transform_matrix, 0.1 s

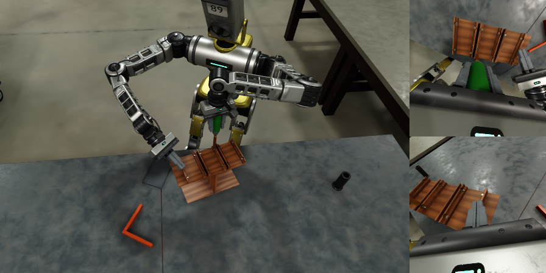R 532 5 980, 24 82 -52, 96 -28 0, 0. L 399 92 1103, 5 4 -100, 67 -75 0, 33. Base. Camera 1042 269 1880, -59 -20 -78, -36 93 3
right matrix: 0.144 0.960 0.242 0.532 0.500 -0.281 0.819 0.005 0.854 0.003 -0.521 0.980; gripper: 0.000
left matrix: 0.745 0.666 0.045 0.399 0.664 -0.746 0.043 0.092 0.062 -0.002 -0.998 1.103; gripper: 0.033
base: 0.000 0.000 0.000

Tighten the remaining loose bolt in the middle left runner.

right matrix: 0.151 0.961 0.234 0.531 0.514 -0.278 0.812 0.005 0.845 -0.003 -0.535 0.972; gripper: 0.005
left matrix: 0.745 0.666 0.044 0.400 0.665 -0.746 0.041 0.092 0.060 -0.002 -0.998 1.100; gripper: 0.000
